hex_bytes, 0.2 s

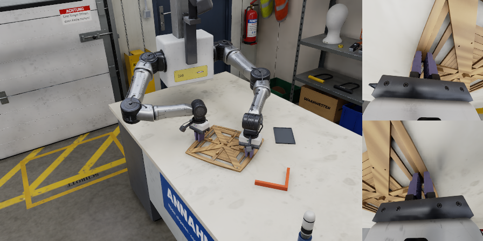R 42 871 1296, 0 100 0, -69 0 72, 10. L 270 870 1142, 0 100 0, -90 0 44, 10. Base. Camera 896, -3 51 86, 100 6 0

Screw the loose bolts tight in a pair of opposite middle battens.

7F57B77FB7F97F5386E4B7FB7E08007FF8025BCE48800800800
